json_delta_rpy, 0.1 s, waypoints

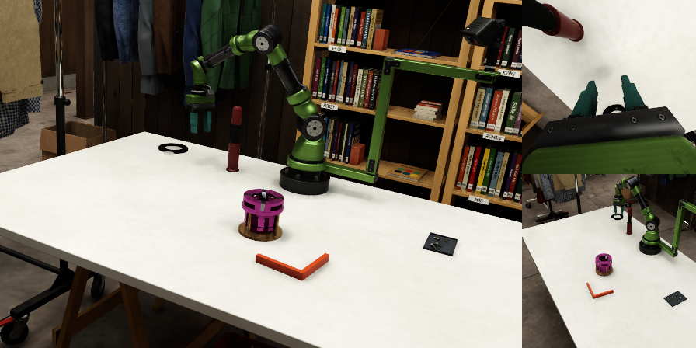R 38 -401 130, 5 11 -99, 92 -40 0, 44. Camera 1676 620 633, -86 -40 -32, -45 89 9

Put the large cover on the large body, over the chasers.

{"arm": {"position": {"x": -42.7, "y": -57.7, "z": -29.1}, "rotation": {"roll": -2.9, "pitch": 1.1, "yaw": -16.4}}}
